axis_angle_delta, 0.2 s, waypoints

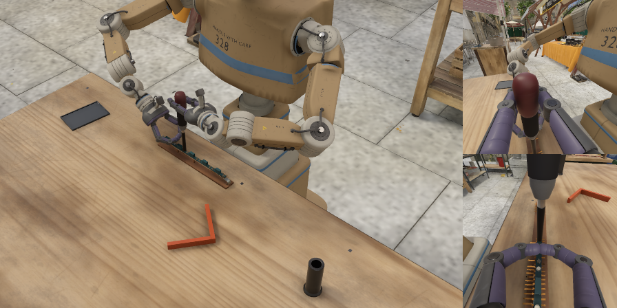R 372 -19 56, 0 87 -50, 100 0 0, 0, tips 0 -6 130, 0 5 130. L 349 2 222, -32 -94 -14, -95 32 1, 13, tips 0 -8 150, 0 -38 157. Base. Camera 1220 992 1178, -55 -50 -67, -67 74 -1

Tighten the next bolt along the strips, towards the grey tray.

right position: 0.0 0.0 0.0; thumb: 0.0 0.2 -0.2; index: 0.0 -0.5 -0.3
left position: 0.0 0.0 0.0; rotation: 0.01 -0.98 -0.22 0.1; gripper: 0.0; thumb: 0.8 -4.8 -4.0; index: -0.8 6.3 -1.7
base: 0.0 0.0 0.0
